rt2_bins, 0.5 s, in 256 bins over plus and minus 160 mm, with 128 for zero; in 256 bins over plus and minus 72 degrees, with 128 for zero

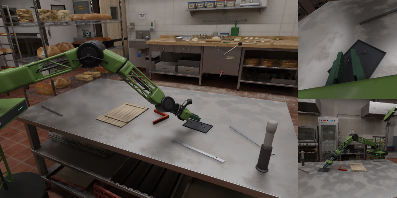R 1288 13 41, 86 16 -48, 18 -98 0, 19. Base. Camera 972 -1020 601, 2 93 -38, 100 -3 -3

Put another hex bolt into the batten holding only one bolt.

0 128 132 113 128 128 131 225 128 128 128
